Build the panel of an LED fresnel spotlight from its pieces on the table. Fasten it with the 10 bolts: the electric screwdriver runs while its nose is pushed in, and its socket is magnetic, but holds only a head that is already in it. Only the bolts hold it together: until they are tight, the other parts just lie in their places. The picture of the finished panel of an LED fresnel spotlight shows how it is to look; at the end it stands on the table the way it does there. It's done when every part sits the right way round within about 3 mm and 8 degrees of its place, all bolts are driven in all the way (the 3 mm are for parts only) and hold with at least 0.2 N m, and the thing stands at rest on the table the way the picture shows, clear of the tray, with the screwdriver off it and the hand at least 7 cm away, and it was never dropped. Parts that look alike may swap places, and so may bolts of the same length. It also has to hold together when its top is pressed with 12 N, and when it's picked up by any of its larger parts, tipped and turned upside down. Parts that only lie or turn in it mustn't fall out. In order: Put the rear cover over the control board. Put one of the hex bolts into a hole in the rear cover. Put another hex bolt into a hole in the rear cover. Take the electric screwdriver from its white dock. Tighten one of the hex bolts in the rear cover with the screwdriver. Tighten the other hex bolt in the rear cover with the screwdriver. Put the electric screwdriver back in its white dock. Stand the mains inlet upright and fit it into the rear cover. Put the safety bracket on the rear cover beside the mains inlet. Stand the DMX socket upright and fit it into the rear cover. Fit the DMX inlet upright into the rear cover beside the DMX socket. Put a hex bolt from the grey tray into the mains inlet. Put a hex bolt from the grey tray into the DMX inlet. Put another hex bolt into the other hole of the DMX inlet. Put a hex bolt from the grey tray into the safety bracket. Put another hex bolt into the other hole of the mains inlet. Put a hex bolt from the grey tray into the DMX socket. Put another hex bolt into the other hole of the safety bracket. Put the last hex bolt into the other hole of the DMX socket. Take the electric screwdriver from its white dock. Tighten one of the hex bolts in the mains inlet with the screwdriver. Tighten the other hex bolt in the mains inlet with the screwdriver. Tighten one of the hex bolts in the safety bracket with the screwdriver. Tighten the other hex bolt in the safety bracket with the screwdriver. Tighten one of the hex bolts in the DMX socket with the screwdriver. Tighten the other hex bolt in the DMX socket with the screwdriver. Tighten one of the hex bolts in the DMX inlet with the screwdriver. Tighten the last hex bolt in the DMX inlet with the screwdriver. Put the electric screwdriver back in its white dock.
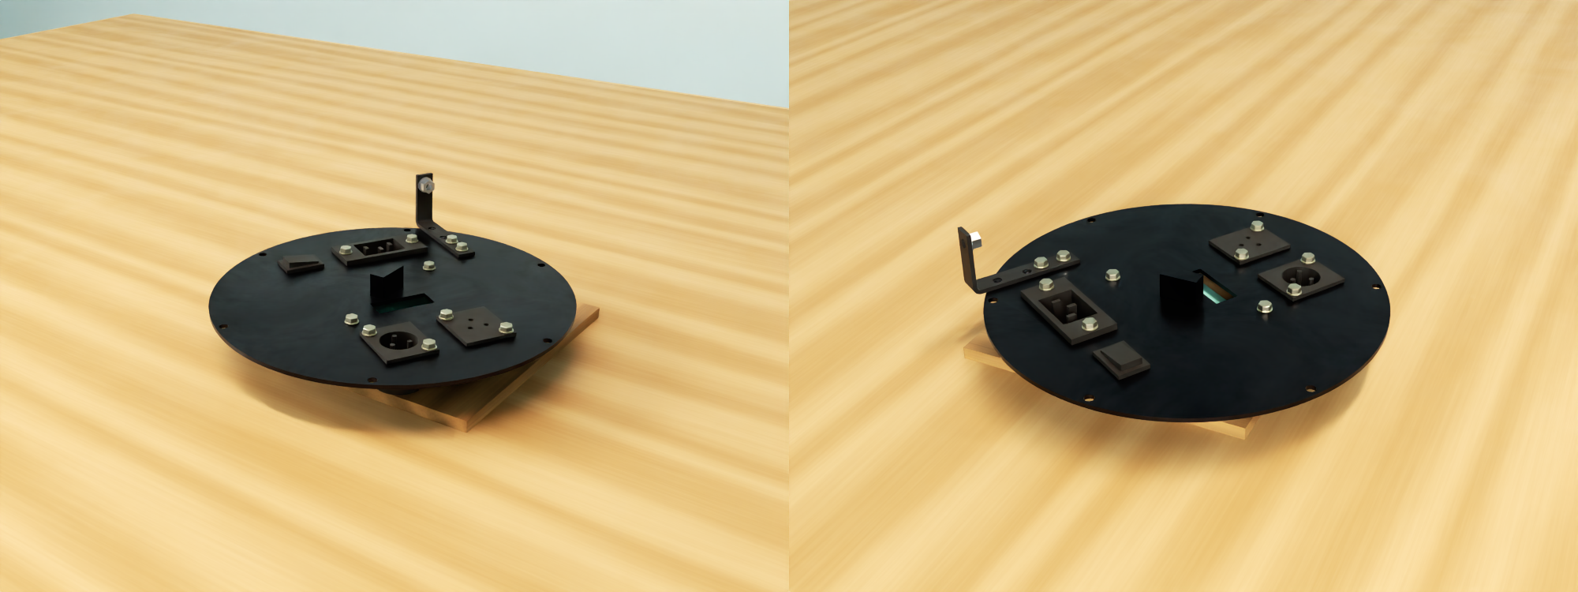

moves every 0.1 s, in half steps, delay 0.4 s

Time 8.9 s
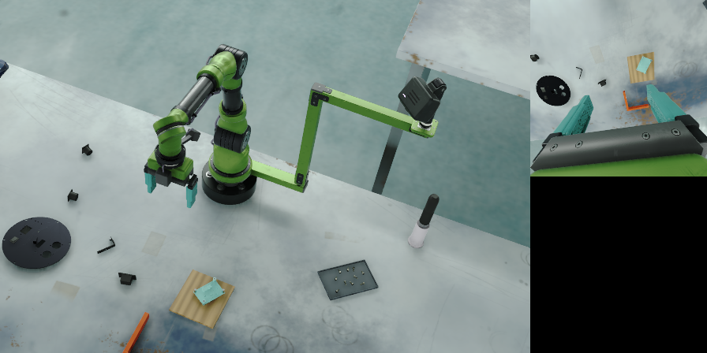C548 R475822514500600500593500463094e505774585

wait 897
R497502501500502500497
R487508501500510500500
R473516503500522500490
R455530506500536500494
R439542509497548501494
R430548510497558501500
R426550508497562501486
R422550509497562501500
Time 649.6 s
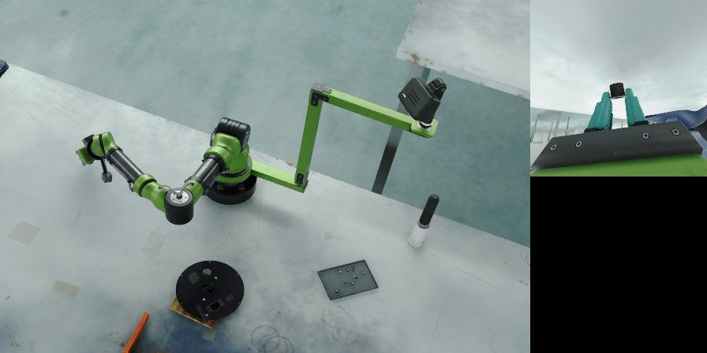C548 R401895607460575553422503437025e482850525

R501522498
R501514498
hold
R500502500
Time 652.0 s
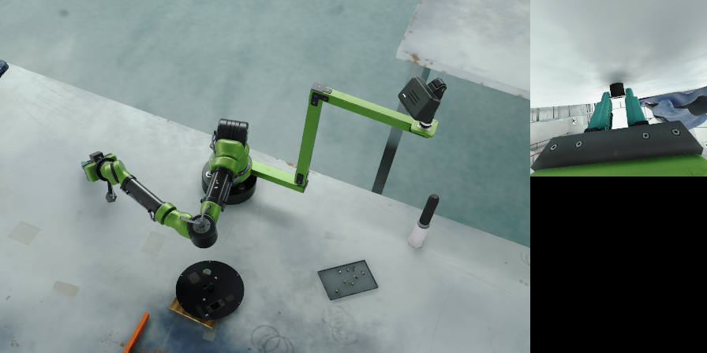C548 R402899605450558564422500438025e494868523

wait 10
R501498498
R507488492
R513478483
R513476482
R513478483
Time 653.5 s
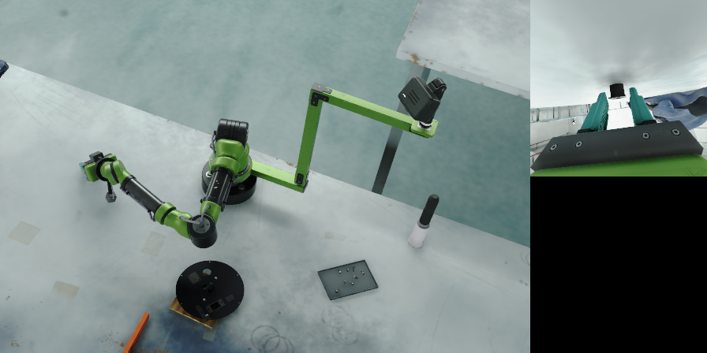C548 R402899605450559564422500438038e494868523

hold
R503496497
R500500500
hold
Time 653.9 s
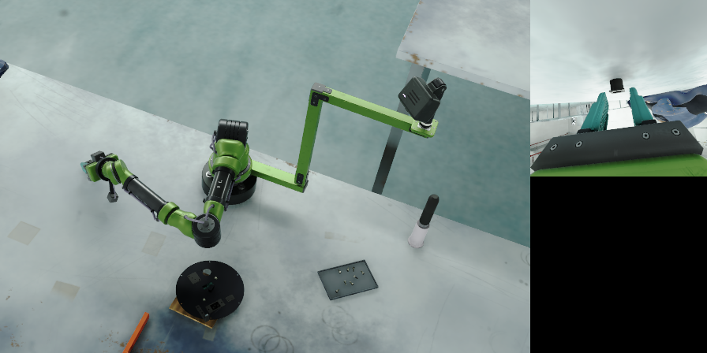C548 R404896602450559563422500438038e497865522

hold
hold
Re498460495
Re493416491
R500500500e489398496
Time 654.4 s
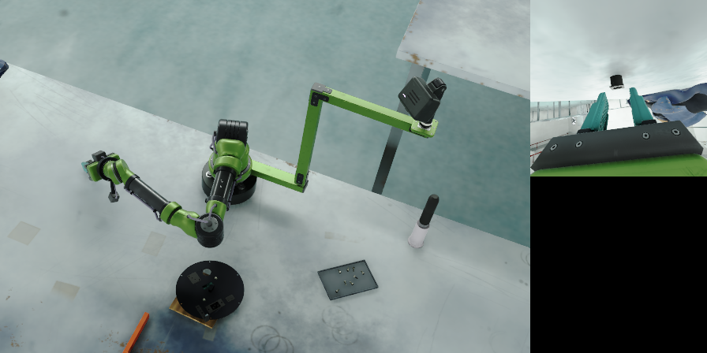C548 R405894601450559564422500438038e499864521

Re486402503
Re486412509
Re484422513
Re485434516
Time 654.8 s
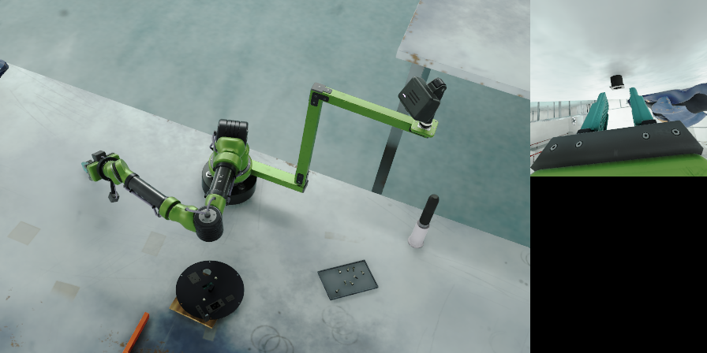C548 R405894601450559564422500438038e498856520

Re487446517
Re488454515
Re490462515
Re491466514
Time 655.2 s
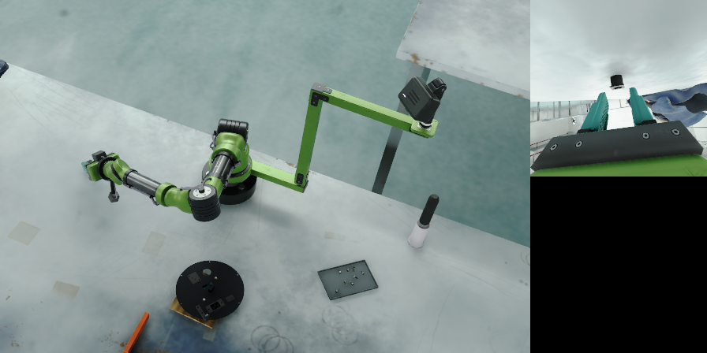C548 R405894601450559564422500438038e495837522

Re491470514
Re493474512
Re493476512
hold
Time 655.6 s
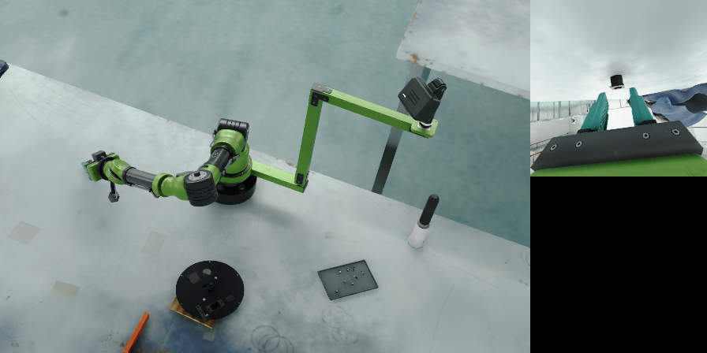C548 R405894601450559564422500438038e492826525

Re493480512
Re492474514
Re492476514
Re493480512
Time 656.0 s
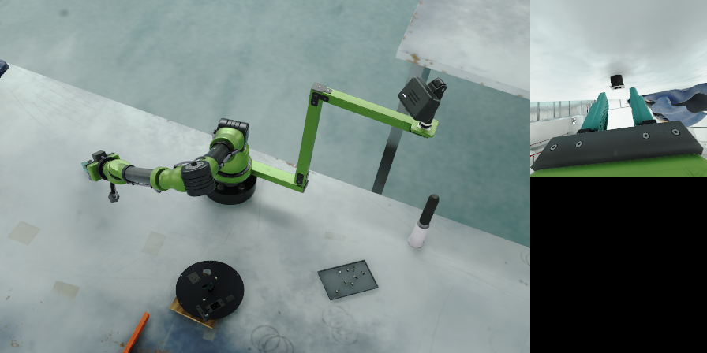C548 R405894601450559564421500438038e490820528

Re492480514
Re492480514
R500500500
hold
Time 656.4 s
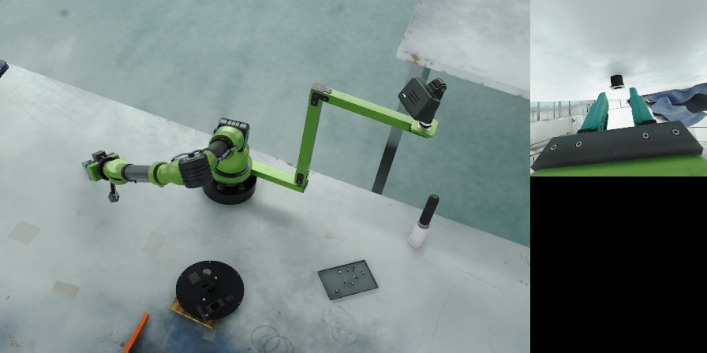C548 R405894601450559564421500438038e488816531

hold
hold
hold
hold
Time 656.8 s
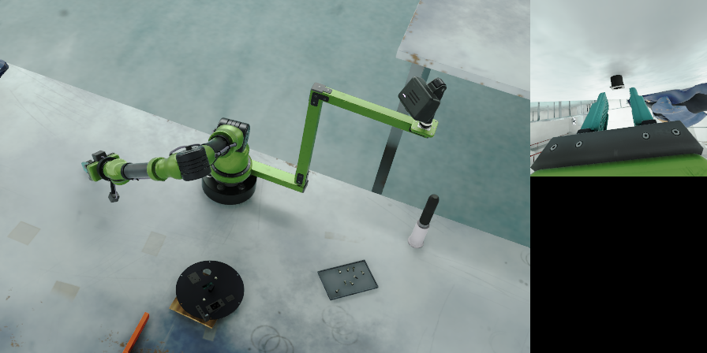C548 R405894601450559564421500438038e487813533

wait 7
R500500500498500499500
R499500502492500493500
R499502504482500485505
R497502507471500476500
R495500509460500470503
R493496508456500468500e450408669
R493494506457500466500e462440650
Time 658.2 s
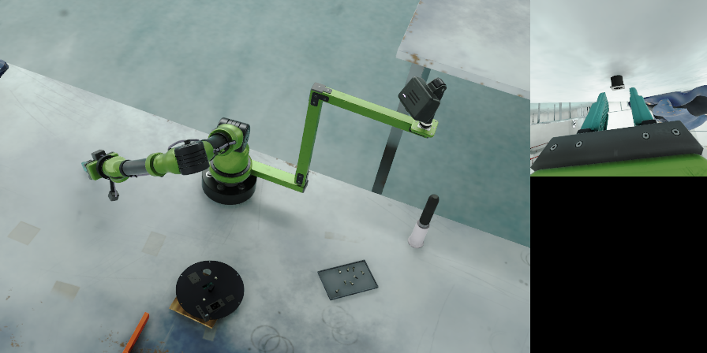C548 R405894601452563561421500438038e486810535

R495494507454498463500e465470624
R495492507450498462503
R496494505453498465500
R497500503458498469500e459520551
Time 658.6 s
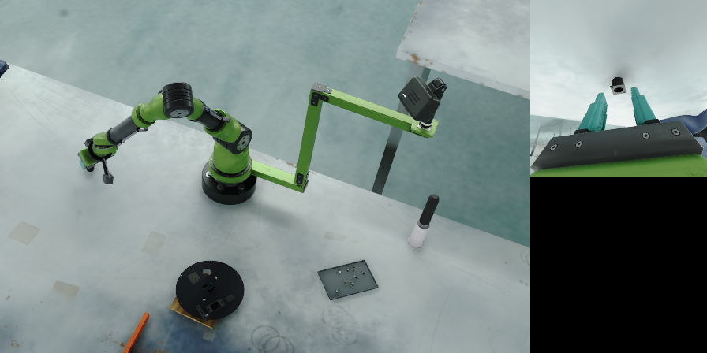C548 R404894602469586540421500438041e475789564

R499514502474498479500
R499524502e473520492
R499520502498500499500
hold
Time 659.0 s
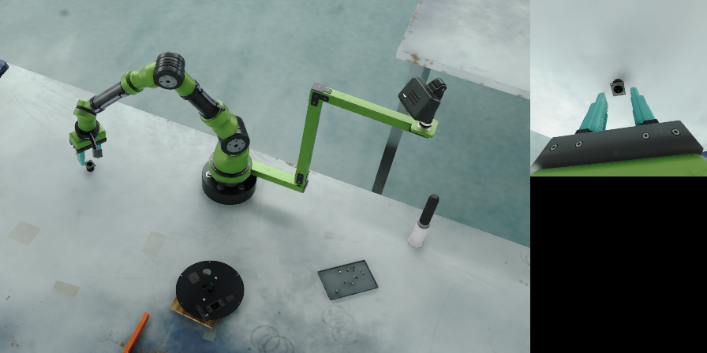C548 R403893603493599508422500438044e467786587

hold
hold
hold
hold
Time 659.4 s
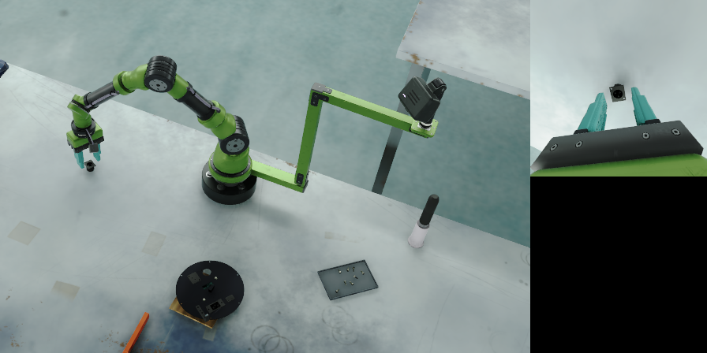C548 R402896604500600499422499437044e462790588

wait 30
R500502500500500500495
R500506500
R503514499501502498500
R503516499
R500514500500502500495
R500510500
R500504500500500500495
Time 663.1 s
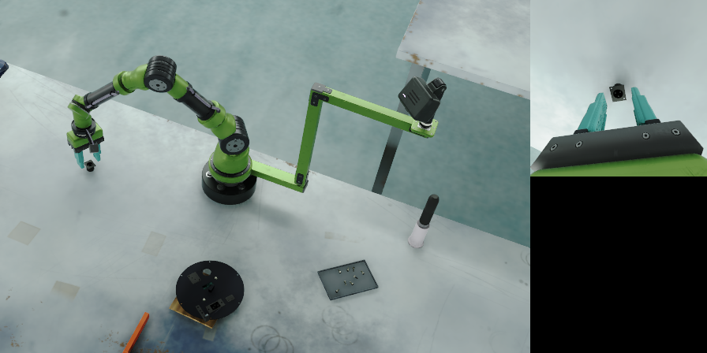C548 R402896604499600499422499437044e461790588

hold
R500500500500500500495
hold
R500500500500500500495
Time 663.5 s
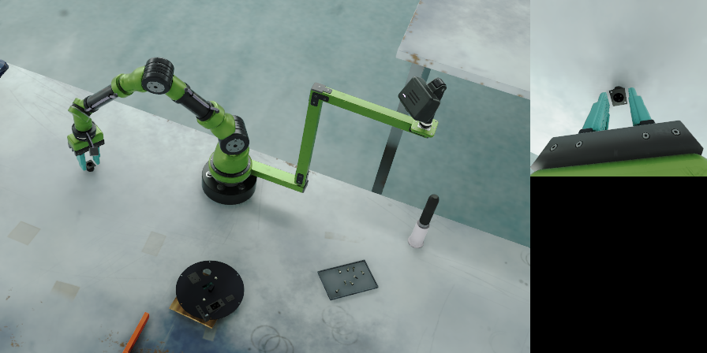C548 R403900604500600499421500439035e460792588

hold
hold
hold
hold
hold
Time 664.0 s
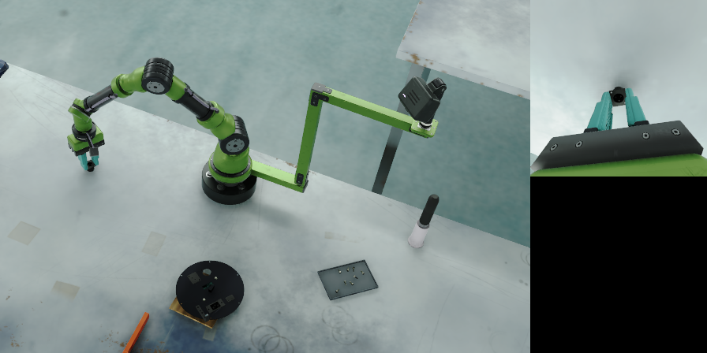C548 R403900604500600499421500439025e460792588

hold
hold
Re499504485
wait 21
R500494500
R500480500
R502468494500496500500
R509466478500486500500
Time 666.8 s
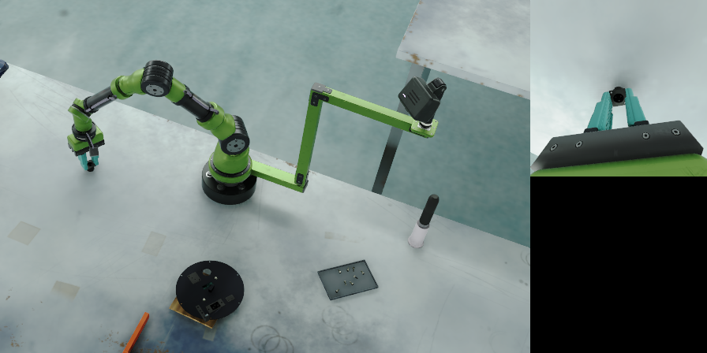C548 R403900604500600499421500439025e460792586

R517472455500470500500
R527484429501452498500
R536494411501440498500
R541496404500438500500
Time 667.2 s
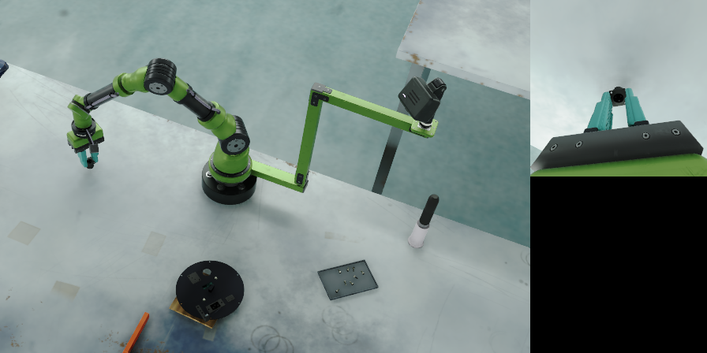C548 R403895603500600499423500437025e462790586

R544494403500436500500
R549496405500434500500
R552496409500434500500
R558496411498436499500
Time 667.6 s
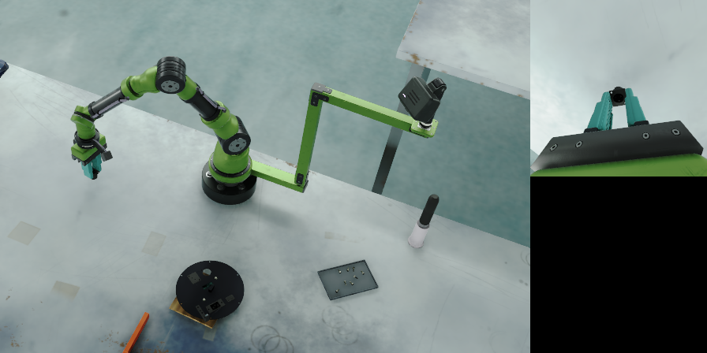C548 R408892589500600500446500416025e469786583

R562496412498436499500
R565496416500436500500
R570496418501436498500
R573496421501436498500
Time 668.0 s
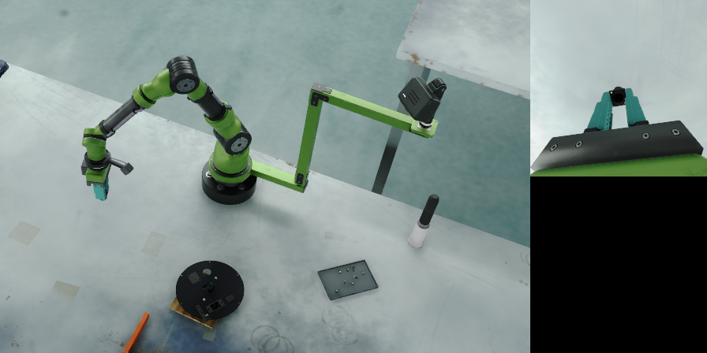C548 R420891566500600500498500400025e476782580

R575496426500436500500
R576494431498436499500
R579494434499436497500
R580496436501436498500
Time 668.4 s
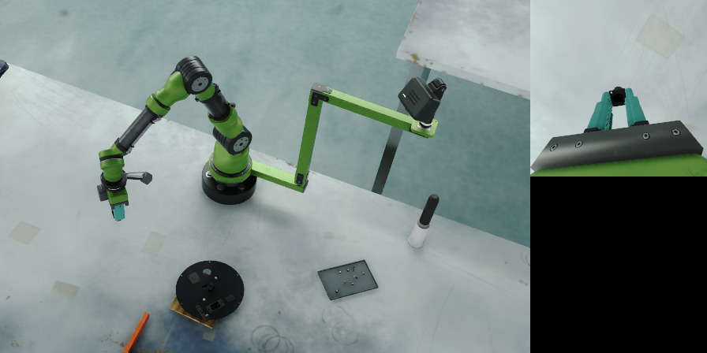C548 R433890550500600500539500408025e483780577

R583498440500436500500
R585496445498436499500
R586496449498434499500
R586496454500434500500
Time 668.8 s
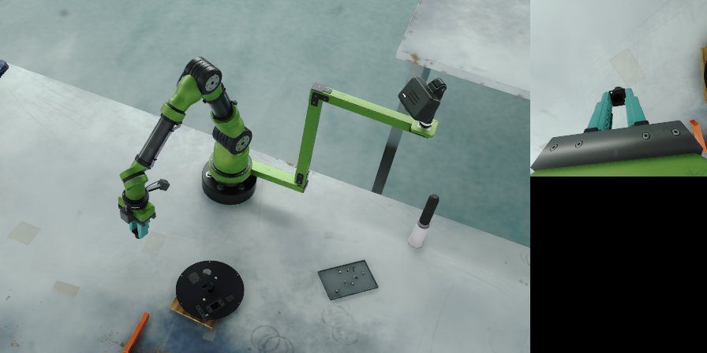C548 R451889533500600500581500441025e489779576

R585496458500436500500
R585494462500436500500
R586494466501438498500
R584496470501440498500
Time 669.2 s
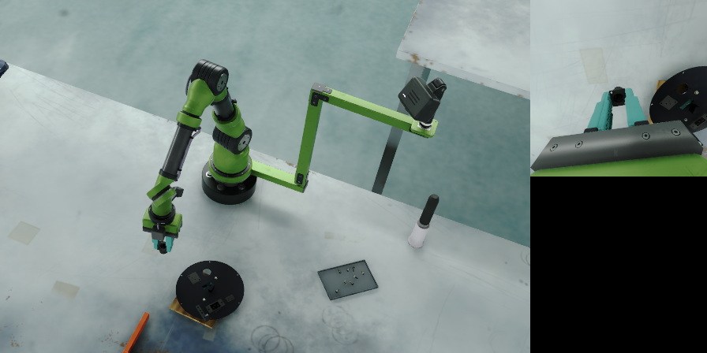C548 R470888522500600500599500487025e493778574

R574502475500446500500
R551510483500462500500
R530516490501478498500
R513522494499490497500
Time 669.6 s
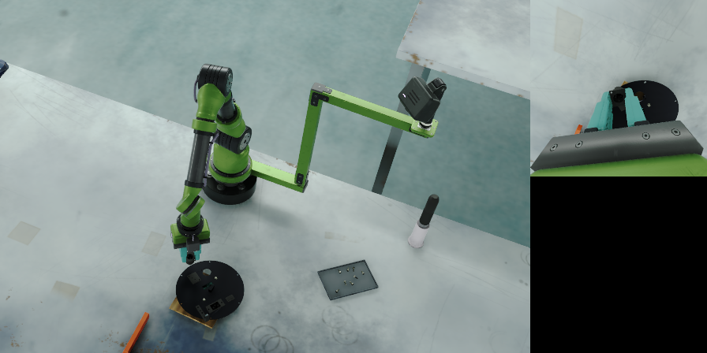C548 R486887515500600500596500528025e497778572

R503522497
R500514500
hold
hold
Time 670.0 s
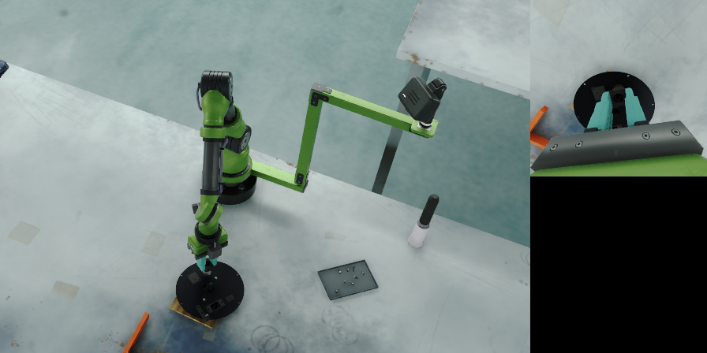C548 R498889511500600501583499556025e498779568

hold
hold
hold
hold
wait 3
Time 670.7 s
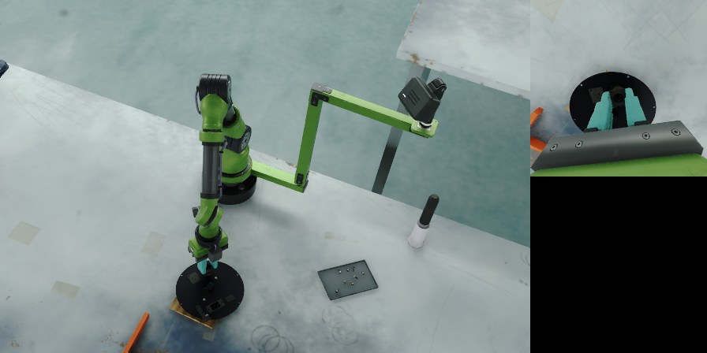C548 R498892511501600500583499556025e497780566

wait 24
R498502499502500501500
R496502499
hold
hold
R500500500
hold
hold
hold
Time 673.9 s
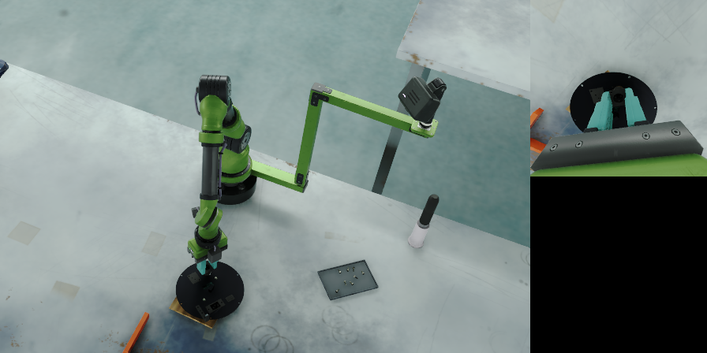C548 R498892510500600501583499556025e497780565

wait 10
R500500500501500498500
R500500500500500496500
hold
hold
hold
hold
hold
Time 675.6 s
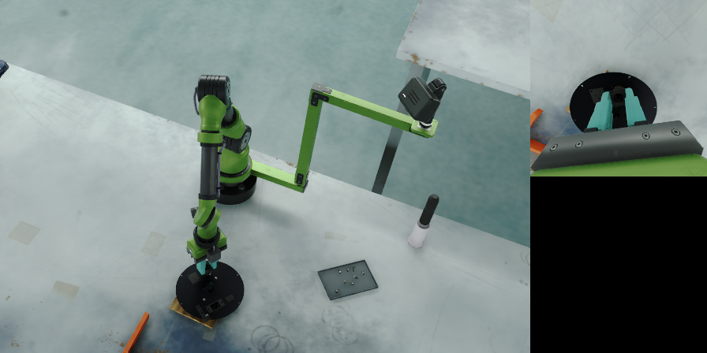C548 R498892510502600501583498556025e497781565

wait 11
R500502500
hold
R500504500
R500504500
R500504500
hold
R500502500
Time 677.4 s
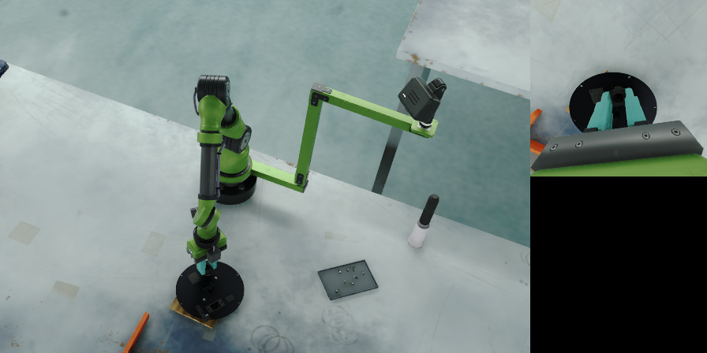C548 R498893510502600501583498556025e496781565

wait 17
R497502501
hold
hold
hold
R500502500
hold
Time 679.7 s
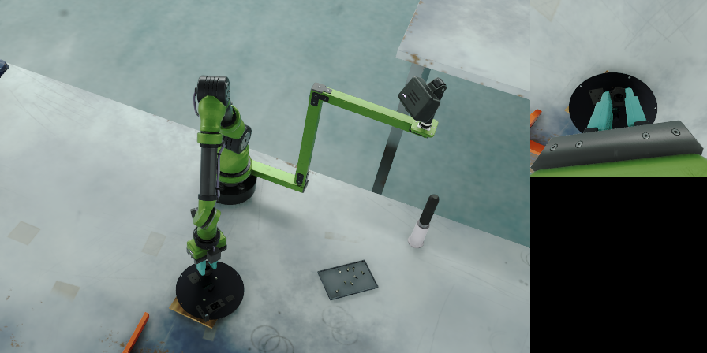C548 R498893510502600501583498556025e496781565

R503502499
hold
hold
hold
hold
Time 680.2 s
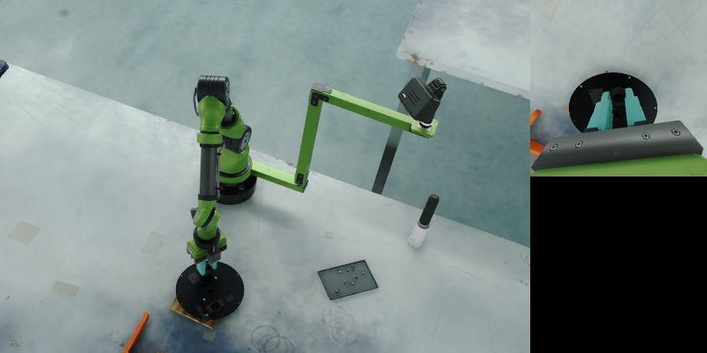C548 R498893510502600501583498556025e496781565

R500502500
R498502499
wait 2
R500500500
R499500502
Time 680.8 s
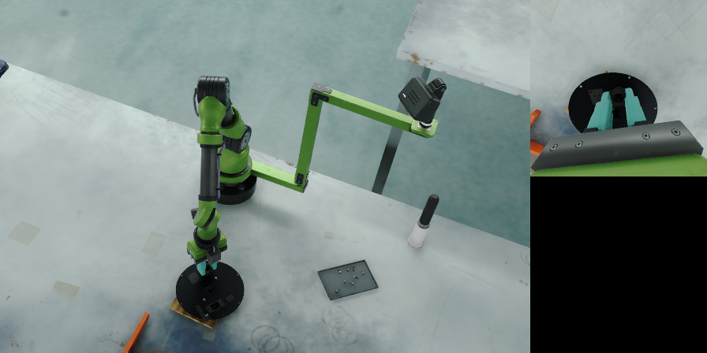C548 R498893510502600501583498556025e496781565

hold
hold
R500498500
hold
R501500498
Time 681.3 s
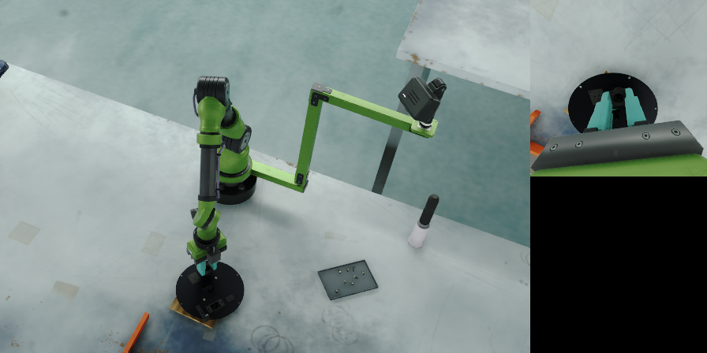C548 R498894510502600501583498556025e496781565

R500502500
hold
hold
hold
hold
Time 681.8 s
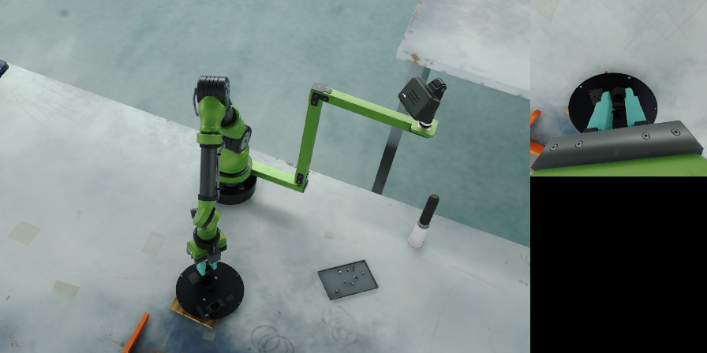C548 R498893510502600501583498556025e496781565

hold
Re510500497
hold
hold
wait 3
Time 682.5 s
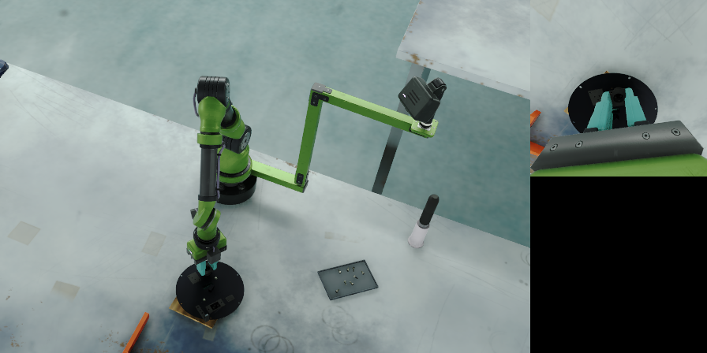C548 R498894510502600501583498556025e497781565

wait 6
R500502500
R500506500499500502500
R500508500
R500508500501500503500
R500510500
R500510500
R500510500
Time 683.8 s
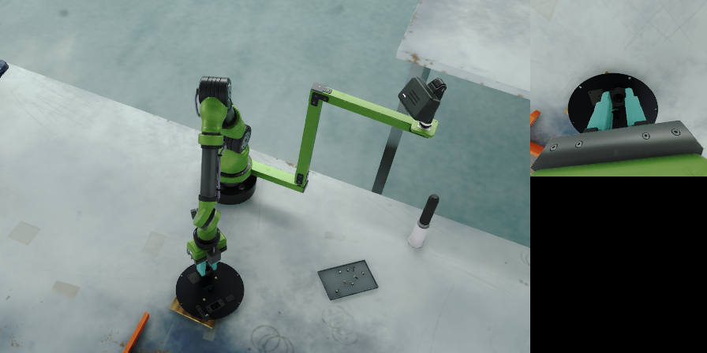C548 R498894510502600501583498556025e498781564

R500508500
hold
R500502500
hold
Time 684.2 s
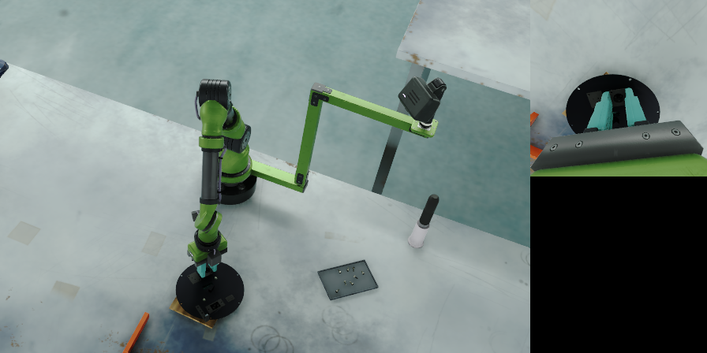C548 R498896510501600501583499556025e497782563

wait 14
R500500500500500500515
R500500500500500500506
hold
hold
hold
hold
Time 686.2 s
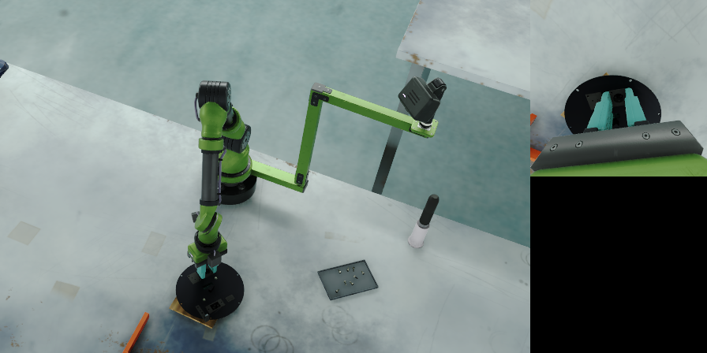C548 R498897510500600501583499556025e497782562

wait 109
R500494500
R502482501
R511472500500492500500
R527470497500474500500
R545472496500456500503
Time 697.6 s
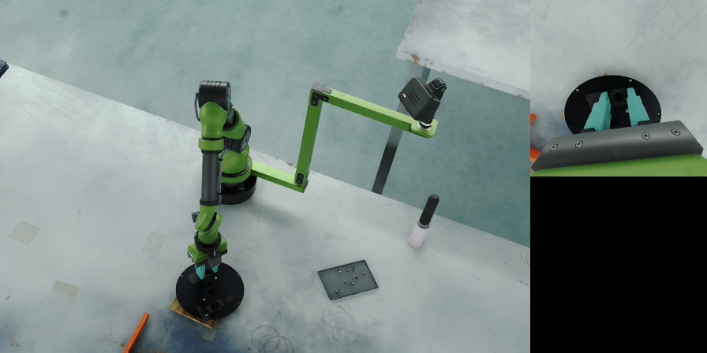C548 R498897510500600501583499556031e497782562

R560472495500446500500
R569474494500440500496
R568478496500438500500
R569484499501438498495
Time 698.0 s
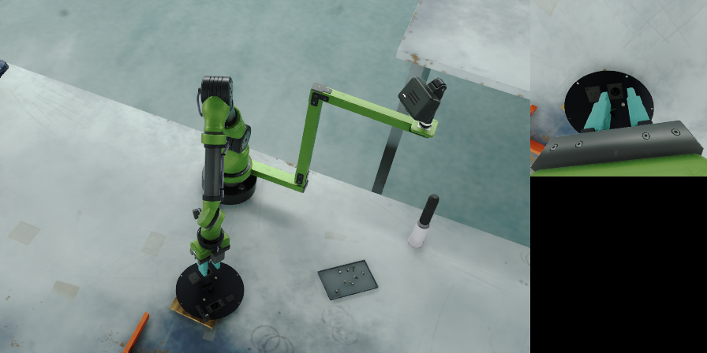C548 R501892510500600501578499563031e499780565

R569488499501438498500
R569492499503440499500
R568494501502440501500
R570496503501440498497
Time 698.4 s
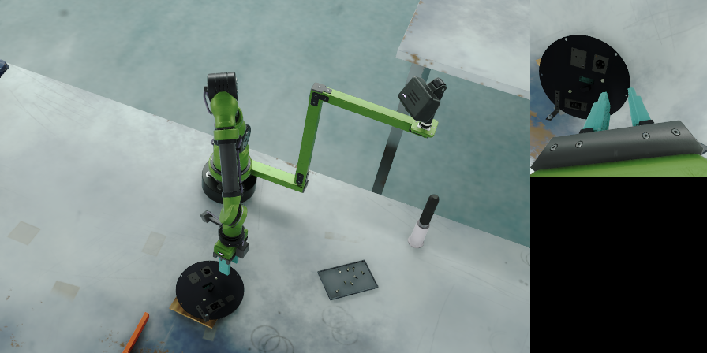C548 R515887509500600501544499590028e502779567

R571498504501438498507
R571500504501438498500
R572500502501440498500
R571502504501440498497
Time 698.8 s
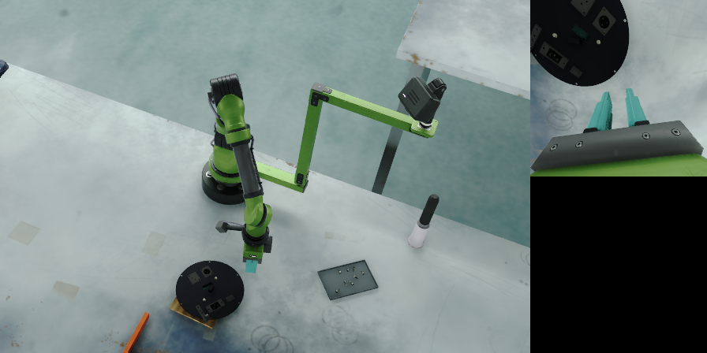C548 R529885509499600502499498600026e505780564

R573502506501440498507
R573500506501438498500
R573502506501438498500
R572506508501440498500
